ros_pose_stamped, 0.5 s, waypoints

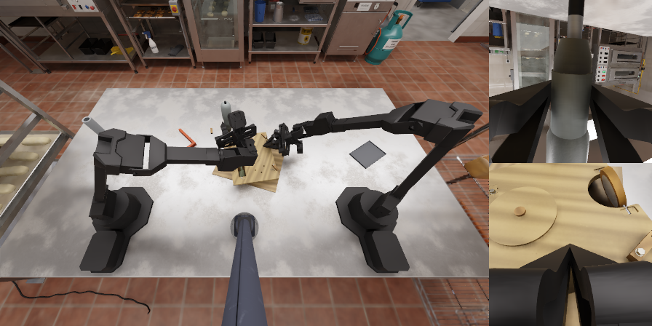R 345 -97 808, 8 74 -67, 99 -12 0, 0. L 360 67 944, 89 42 -17, -42 91 0, 29. Head 0 60. Camera -93 0 1412, 50 0 -87, 0 -100 0
right_pose: {position: {x: 0.3453, y: -0.0969, z: 0.8084}, orientation: {x: -0.683, y: -0.607, z: -0.302, w: 0.272}}
right_gripper: {position: 0.0000}
left_pose: {position: {x: 0.3599, y: 0.0667, z: 0.9437}, orientation: {x: -0.163, y: 0.748, z: 0.141, w: 0.628}}
left_gripper: {position: 0.0292}
head: {pan: 0.001, tilt: 1.046}

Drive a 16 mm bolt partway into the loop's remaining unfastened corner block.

right_pose: {position: {x: 0.3454, y: -0.0968, z: 0.8084}, orientation: {x: -0.683, y: -0.607, z: -0.302, w: 0.272}}
left_pose: {position: {x: 0.3568, y: 0.0676, z: 0.9428}, orientation: {x: -0.167, y: 0.742, z: 0.138, w: 0.634}}
left_gripper: {position: 0.0192}
